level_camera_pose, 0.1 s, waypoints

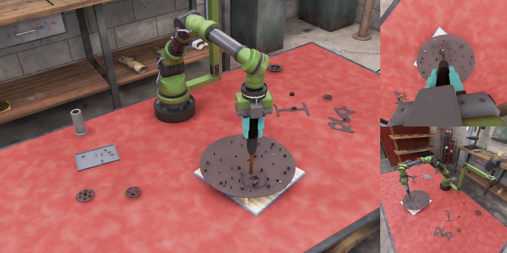R 137 696 910, 0 100 0, -100 0 -5, 28. Camera 917, -4 59 81, 100 6 0
R534674477500600500400500495028

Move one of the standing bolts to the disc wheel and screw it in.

R535674477500600499400500495000
